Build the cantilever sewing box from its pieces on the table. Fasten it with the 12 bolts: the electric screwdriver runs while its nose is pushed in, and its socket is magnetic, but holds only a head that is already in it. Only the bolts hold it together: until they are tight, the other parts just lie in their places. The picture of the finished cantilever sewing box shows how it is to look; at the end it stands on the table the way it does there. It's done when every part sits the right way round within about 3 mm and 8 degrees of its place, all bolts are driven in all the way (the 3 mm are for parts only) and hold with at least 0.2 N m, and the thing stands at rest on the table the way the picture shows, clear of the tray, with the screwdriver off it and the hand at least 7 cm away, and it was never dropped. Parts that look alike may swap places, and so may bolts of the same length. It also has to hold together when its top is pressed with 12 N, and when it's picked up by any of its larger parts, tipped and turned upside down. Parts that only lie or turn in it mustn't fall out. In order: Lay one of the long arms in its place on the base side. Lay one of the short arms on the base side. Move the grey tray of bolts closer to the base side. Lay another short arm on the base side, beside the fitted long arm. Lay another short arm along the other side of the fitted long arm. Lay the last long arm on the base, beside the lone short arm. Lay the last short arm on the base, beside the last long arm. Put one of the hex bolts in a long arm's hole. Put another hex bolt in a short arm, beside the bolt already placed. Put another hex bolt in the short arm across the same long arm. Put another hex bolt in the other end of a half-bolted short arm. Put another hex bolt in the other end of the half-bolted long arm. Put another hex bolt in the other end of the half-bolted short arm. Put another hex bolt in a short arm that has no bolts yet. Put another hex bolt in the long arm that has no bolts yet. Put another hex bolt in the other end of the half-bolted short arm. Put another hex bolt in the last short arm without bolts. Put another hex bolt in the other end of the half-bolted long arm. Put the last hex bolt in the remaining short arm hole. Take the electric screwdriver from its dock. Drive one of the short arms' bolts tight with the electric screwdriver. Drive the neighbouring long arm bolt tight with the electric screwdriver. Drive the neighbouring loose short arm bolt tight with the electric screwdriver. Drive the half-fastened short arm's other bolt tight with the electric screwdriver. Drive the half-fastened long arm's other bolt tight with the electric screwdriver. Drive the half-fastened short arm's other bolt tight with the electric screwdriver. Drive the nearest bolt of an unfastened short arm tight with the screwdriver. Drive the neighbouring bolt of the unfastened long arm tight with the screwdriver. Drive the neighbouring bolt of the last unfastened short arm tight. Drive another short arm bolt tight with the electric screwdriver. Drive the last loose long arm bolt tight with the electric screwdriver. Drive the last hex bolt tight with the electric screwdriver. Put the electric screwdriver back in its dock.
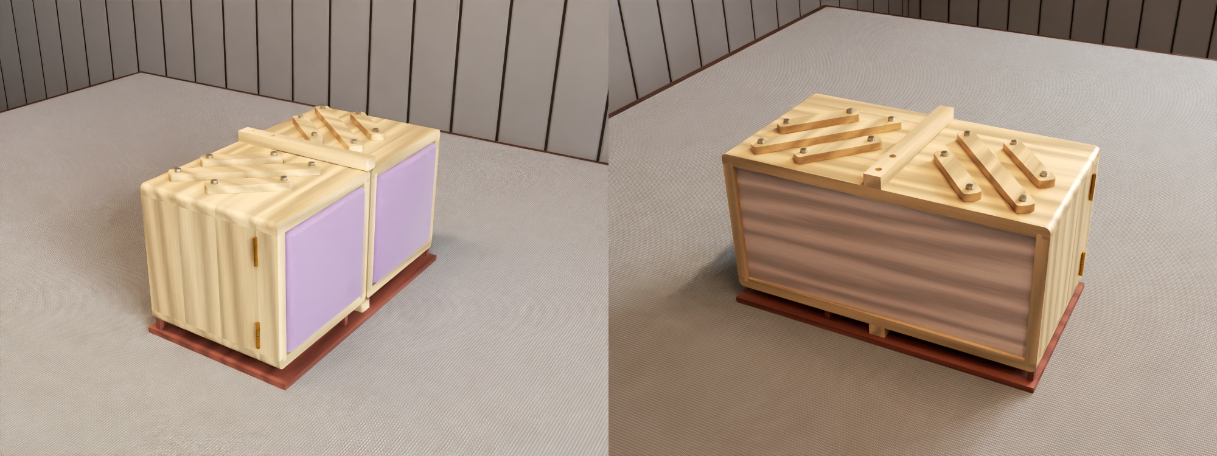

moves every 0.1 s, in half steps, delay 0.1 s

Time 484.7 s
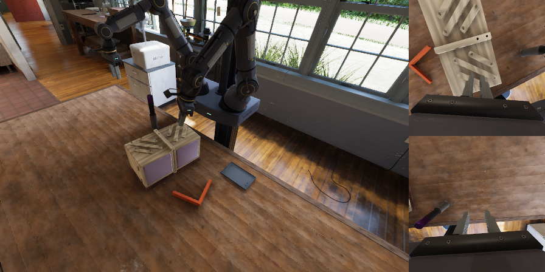C541 R381615493500600500422500563036e438530542 L483632414481598503465491593013e538524453

L593496439522490470500
L593500442523490469500
L594508441523490466500
L592522441523490466500
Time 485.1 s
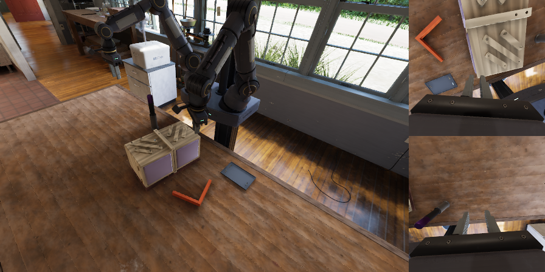C541 R381615494500600500422500563036e438530542 L500631403499599517456485589013e535526447

L587534445521490466500
L587542445522490465500e442566428
L583550446521490466500
L578558447519490464500
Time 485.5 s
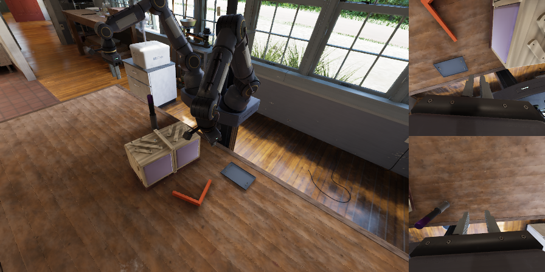C541 R381615493500600500422500563036e438530542 L520640389524591535445483582013e523541430

L575562452518492466500
L572566455516492467500
L571568456515492466500
L566564460515494466500
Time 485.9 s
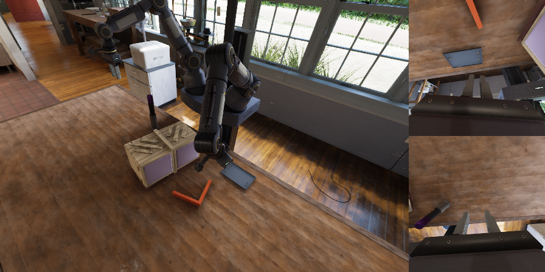C541 R381615493500600500422500563036e438530542 L533652380540579546437487577013e518556417

L569566460515494466500e492630440
L568566459513494467500
L562566461513496467500
L555562465512496471500
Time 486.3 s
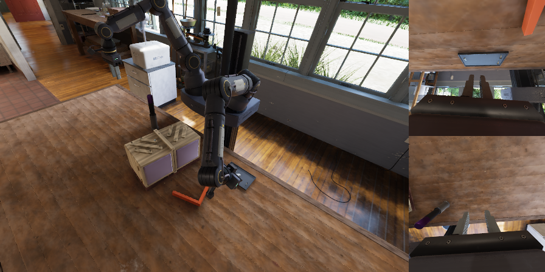C541 R381615493500600500422500563036e438531542 L548667371557559557431496572013e518589402

L538554477508498479500
L520540490504500489500
L507524499
L501510502500500500500
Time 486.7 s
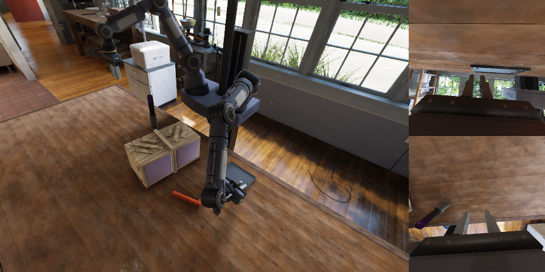C541 R381615493500600500422500563036e438531542 L553676367562550560430500572013e523605398

hold
hold
hold
hold
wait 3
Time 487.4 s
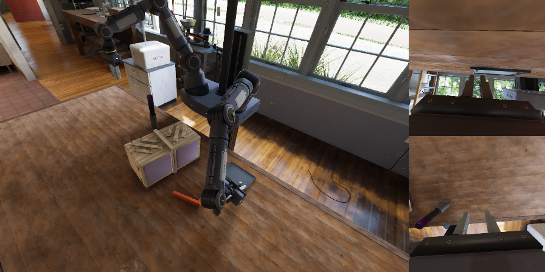C541 R381615493500600500422500563036e438531542 L553677367562551560430500572013e523605398

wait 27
L503498503
L513500512500504500500
L523502523500506500500
L525506526500508500500
L523506523500506500500
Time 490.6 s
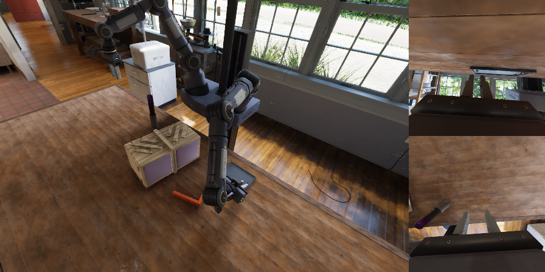C541 R381615493500600500422500563036e438531542 L556678371564551558433499574013e520601400

L519508518500504500500
L513510512
L508512509
L507510508
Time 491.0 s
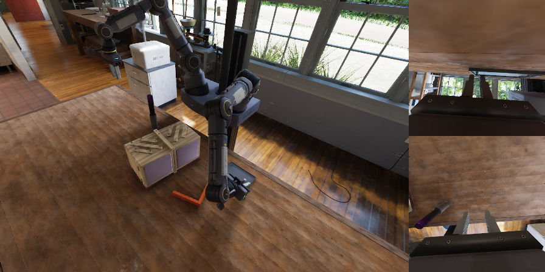C541 R381615493500600500422500563036e438531542 L559680373565550557434500575013e519600400

hold
hold
L501500502
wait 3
L500500503
L498500504
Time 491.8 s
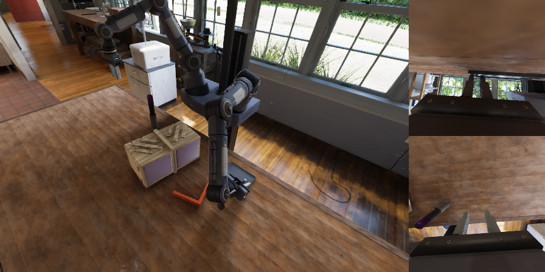C541 R381615493500600500422500563036e438531542 L560681374565550557434500575013e519600400

L497500505
L495500507
L495502507
L497504505
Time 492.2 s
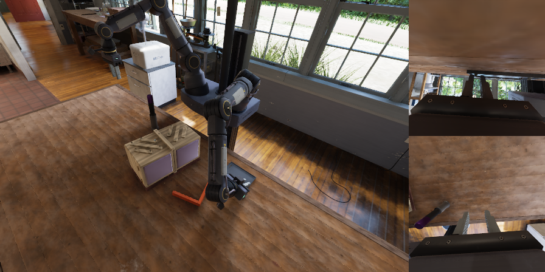C541 R381615493500600500422500563036e438531542 L559681375565550557434500575014e518600400

L498506504
L500506503
L501504502
hold
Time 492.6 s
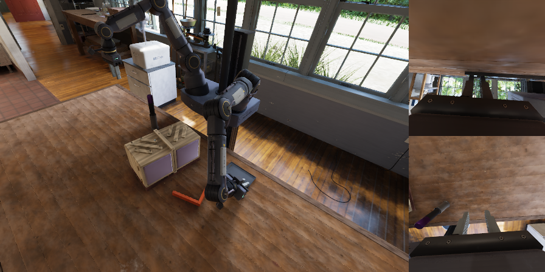C541 R381615494500600500422500563036e438531542 L558681375565550557434500575013e518600401

hold
L501504502498500501487
hold
hold
L503504500
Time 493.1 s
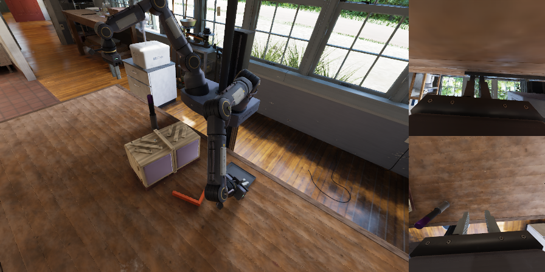C541 R381615494500600500422500563036e438531542 L558681375565550557434500575006e518600401

hold
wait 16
L501498502
L496484501497502505500
L483466507495504515500e483442515
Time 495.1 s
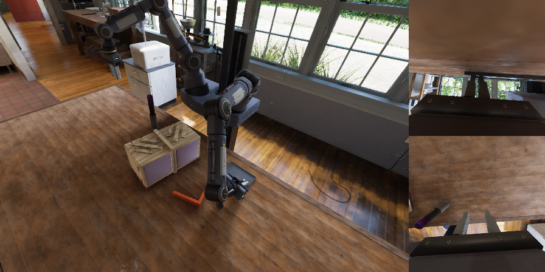C541 R381615493500600500422500563036e438531542 L558681375565551557434500575006e518600401

L462448520491504526500
L443438532489506536500
L430434535486506542500
L426432534486508544500
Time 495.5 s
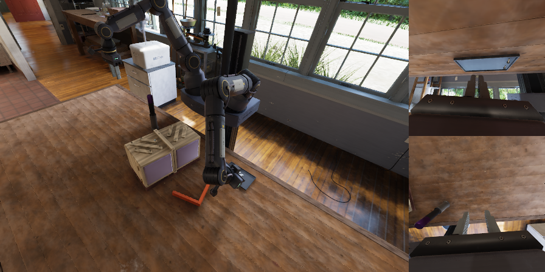C541 R381615493500600500422500563036e438531542 L549671379555567551438492578006e515582406

L424430532486510544500e517376559
L427430532485510543500
L424426535482510543500
L427430538483512541500
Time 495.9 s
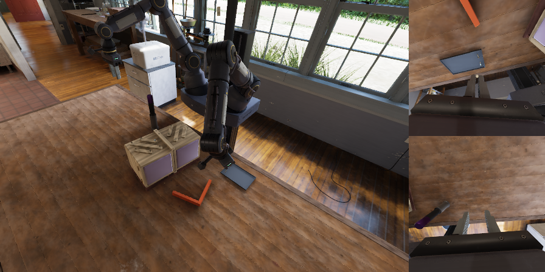C541 R381615493500600500422500563036e438530542 L533656386533586538448483584006e519554418

L424430538482512540500
L421430537479514543500
L420434539479514543500
L415440540478514541500e565444565
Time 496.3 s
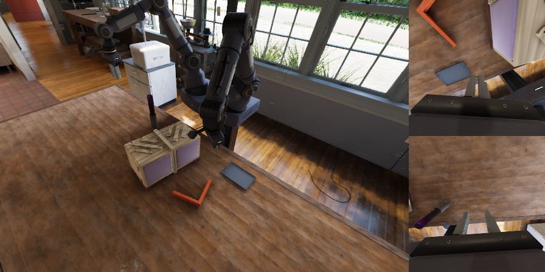C541 R381615494500600500422500563036e438530542 L515640395506598521463483591006e535531437

L408442541475514544500
L410456540475514541500
L418478537475514538500
L424500535477512534500
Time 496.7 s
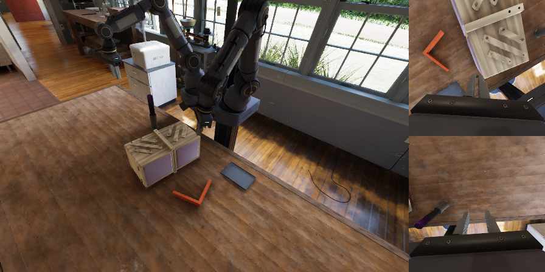C541 R381615494500600500422500563036e438530542 L496632403479598504477491597006e547524447

L430514530480510528500
L446522521483508520500
L474526510491504511500
L494522505
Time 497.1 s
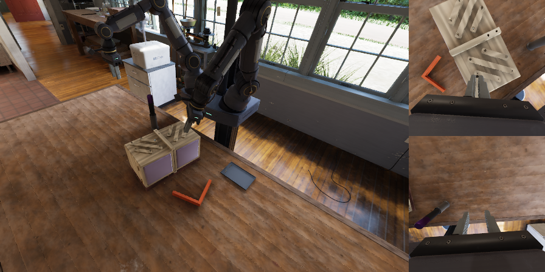C541 R381615493500600500422500563036e438530542 L485635407465593494483500599006e547524447

L501512502500500503500
hold
hold
hold
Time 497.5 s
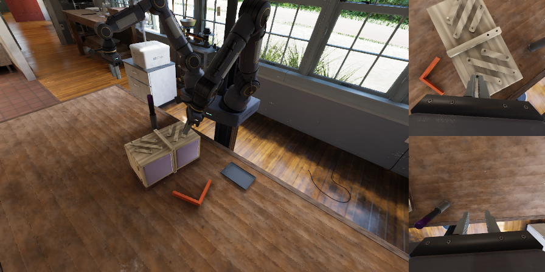C541 R381615493500600500422500563036e438530542 L485637408463593494483500599006e546524445

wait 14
L501502502
L500506500
L500510500
L501510502
L501508502
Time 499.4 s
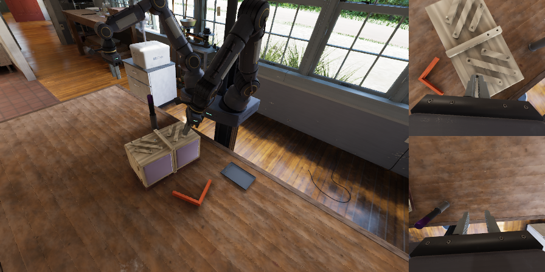C541 R381615493500600500422500563036e438530542 L484639407463593494483500599006e545525444

L501504502
L501502502
hold
hold
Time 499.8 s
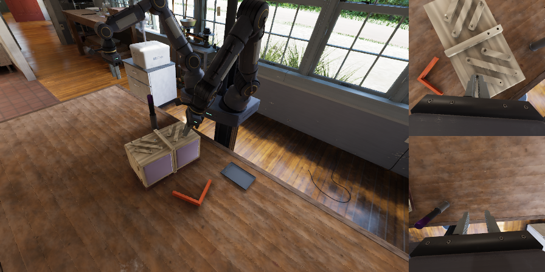C541 R381615493500600500422500563036e438530542 L484640408463593494483500599006e545525444

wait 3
L503502500
hold
L503504500
hold
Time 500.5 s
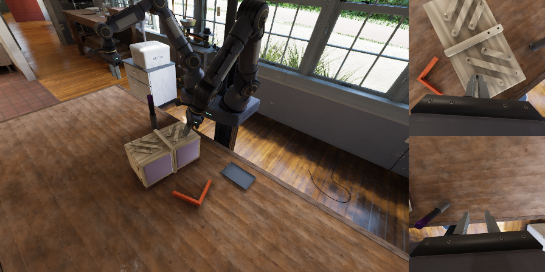C541 R381615493500600500422500563036e438530542 L484640408463593494483500599006e544526443

L504504502
hold
L503502500
L503502500
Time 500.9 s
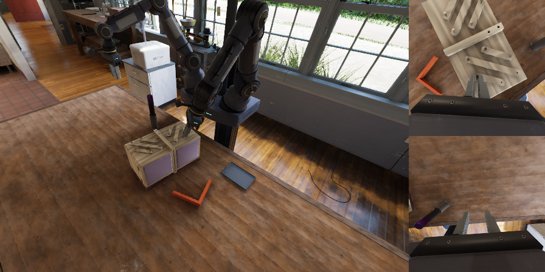C541 R381615493500600500422500563036e438530542 L485641408463593494483500599006e544526443

hold
hold
hold
hold
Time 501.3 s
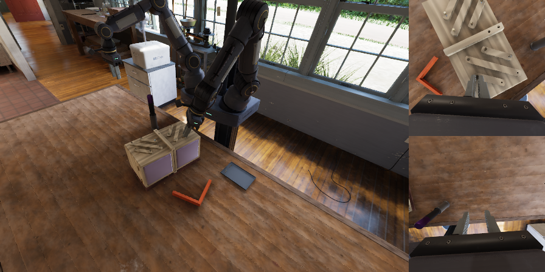C541 R381615494500600500422500563036e438530542 L485641408463593494483500599006e544526443

hold
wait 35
L503500500500500500514
hold
hold
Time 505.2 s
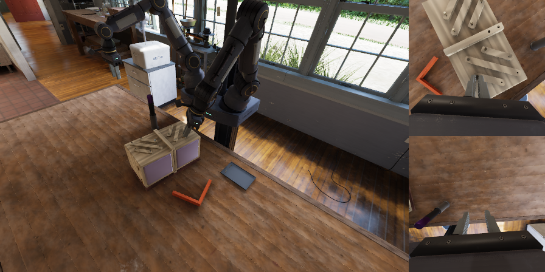C541 R381615494500600500422500563036e438530542 L485641408463593494483500599007e544526442

hold
hold
L501488502500498500500
L503470500501494502493
